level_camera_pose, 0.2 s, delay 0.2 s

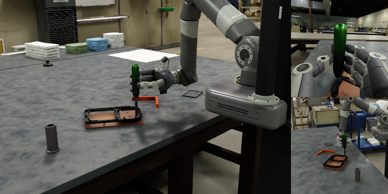R -38 372 1381, -82 -2 -57, -57 0 82, 24, tips 0 -26 175, 30 22 178, 0 21 178, -30 21 178. Base. Camera 542, 0 30 95, 100 1 0
R491593595418498443443500582024t500500500i500500500m500500500r500500500 B500500500

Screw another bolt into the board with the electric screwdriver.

R491593595418498443443500582009t500522492i500487495m500487495r500488496
